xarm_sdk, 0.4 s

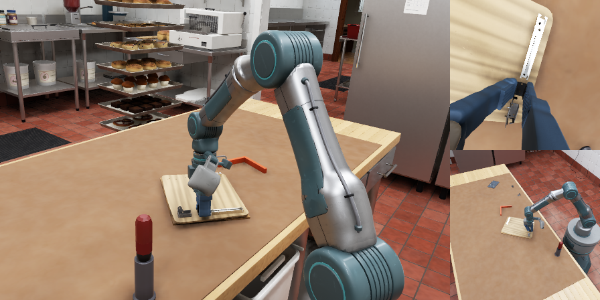R 510 -200 30, -11 8 -99, -77 62 14, 17. Base. Camera -99 601 609, 53 -77 -36, -81 -59 7
arm.set_servo_cartesian([510.3, -199.7, 29.7, 172.2, -0.6, -128.6])
arm.set_gripper_position(156)
base.move(0.0, 0.0, 0.0)

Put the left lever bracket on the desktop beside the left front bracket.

arm.set_servo_cartesian([510.1, -198.4, 25.3, 172.2, -0.7, -128.7])
arm.set_gripper_position(99)
base.move(0.0, 0.1, 0.0)
